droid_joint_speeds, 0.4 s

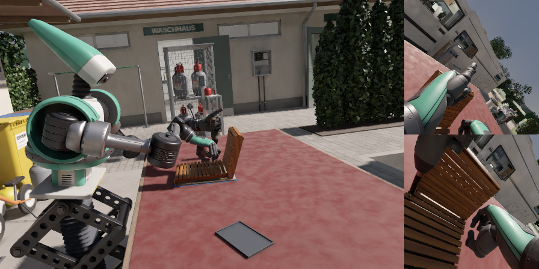R joints 79 -1 -84 86 21 -104 88, 524 98 89, 15 -16 -98, 96 -22 19, 0, tips 18 36 106, 19 58 108, 6 43 74, -10 40 66, -21 39 60. L joints 26 36 -2 95 119 -50 15, 573 192 239, -1 -100 3, -99 1 -10, 0, tips 66 -95 80, 22 -42 75, 5 -38 74, -11 -35 72, -28 -42 75. Torso joints 197. Base. Camera 358 -1040 481, 12 97 -22, 99 -14 -9

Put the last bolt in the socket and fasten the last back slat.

[0.00, 0.00, 0.00, -0.01, 0.00, 0.00, 0.00, 1.00, 0.000, 0.000, 0.000, 0.000, 0.000, 0.000, 0.000, 0.000, 0.000, 0.000, 0.000, 0.000, 0.000, 0.000, 0.000, -0.01, -0.02, 0.00, -0.02, 0.00, -0.01, -0.03, 1.00, 0.000, 0.000, 0.000, 0.000, 0.000, 0.000, 0.000, 0.000, 0.000, 0.000, 0.000, 0.000, 0.000, 0.000, 0.000, 0.000, 0.000, 0.000, 0.000]
